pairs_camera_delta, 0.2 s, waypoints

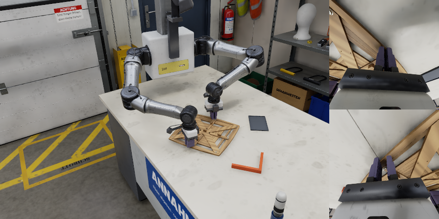R 129 175 1405, 7 86 51, -28 -47 83, 16. L 289 39 1613, 7 86 51, 99 -13 9, 5. Base. Camera 896, -6 -86 -51

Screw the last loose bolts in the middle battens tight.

R: position x=+0 y=+0 z=+0 | L: position x=-1 y=-1 z=+0 rotation rx=+0.1 ry=+0.2 rz=+0.1 grip=+4 | base forward=+0 left=+0 turn_left=+0.0
